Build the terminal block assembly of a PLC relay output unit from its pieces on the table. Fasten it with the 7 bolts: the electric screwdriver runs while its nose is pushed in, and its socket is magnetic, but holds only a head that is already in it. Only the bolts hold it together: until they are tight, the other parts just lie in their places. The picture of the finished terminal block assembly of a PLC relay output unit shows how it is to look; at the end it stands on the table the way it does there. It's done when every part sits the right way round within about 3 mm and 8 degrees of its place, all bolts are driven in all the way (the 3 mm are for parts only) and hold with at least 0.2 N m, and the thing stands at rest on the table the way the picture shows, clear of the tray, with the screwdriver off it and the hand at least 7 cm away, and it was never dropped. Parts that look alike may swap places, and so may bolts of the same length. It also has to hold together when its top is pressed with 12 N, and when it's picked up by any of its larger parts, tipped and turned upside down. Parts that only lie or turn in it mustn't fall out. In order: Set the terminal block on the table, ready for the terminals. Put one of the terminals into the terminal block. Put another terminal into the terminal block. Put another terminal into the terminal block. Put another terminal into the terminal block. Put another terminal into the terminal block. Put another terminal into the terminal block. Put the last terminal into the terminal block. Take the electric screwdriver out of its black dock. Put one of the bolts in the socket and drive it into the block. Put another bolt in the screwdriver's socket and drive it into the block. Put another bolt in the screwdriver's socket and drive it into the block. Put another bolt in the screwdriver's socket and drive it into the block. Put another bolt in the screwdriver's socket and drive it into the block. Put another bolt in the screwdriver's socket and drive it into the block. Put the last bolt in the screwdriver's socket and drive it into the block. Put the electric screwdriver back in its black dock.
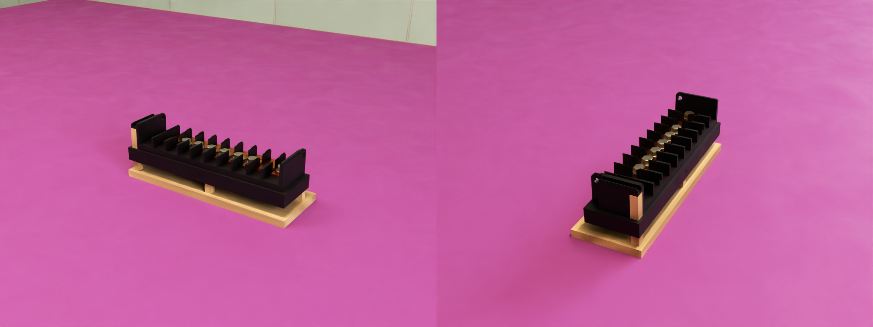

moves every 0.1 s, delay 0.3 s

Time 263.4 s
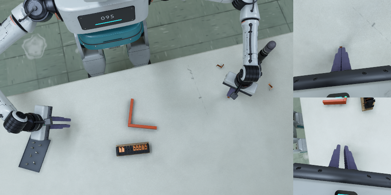C574 R417796306541589518490524404014e340743351 L599816344499600499410499543000e594733418

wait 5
R501500500499499500503 L500499500
R503499499497497500500 L499495500
R506499499493492500500 L497490499500498501500
R511499498487486500495 L492485497500496503500
R516498496482482501500 L485483494500493507500
R519498496479478501500 L474485490501489512500e499496491
R520498495477476502505 L465489487502485515500
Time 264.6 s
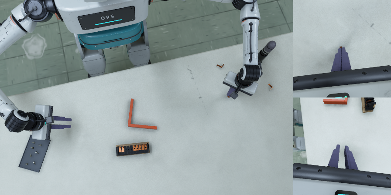C574 R418796306540591514499516401017e341743350 L598813344498600499409498542000e594732418

R519497495477475502500 L457492484503482518500
R520496496478474502500 L452494483505481520500
R521496496478474503500 L451493482506481521500
R521496496478474504500 L451493482507482521500e496505483
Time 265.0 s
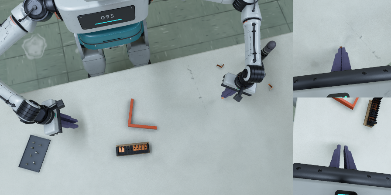C574 R427795304536593496533484407012e342744349 L585807339479598499405480523000e593732413

R522496496478474504500 L452492482508483521500
R522496497479474504500 L452490481509484521500
R523495499479474504500 L452491483511485521500
R523495500478474504500 L453492483512486521500
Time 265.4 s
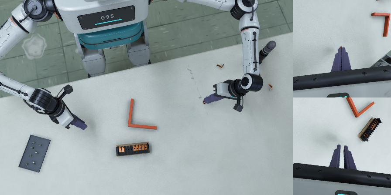C574 R437794302536590477570457443012e345746346 L560804330446584498416446490000e592735405

R523495500478474505500 L453492483512487521500e491513483
R523495500478474505500 L453492483513488521500
R524495500478474505500 L454492482515490522500
R524495501478474505500 L455491482515491522500
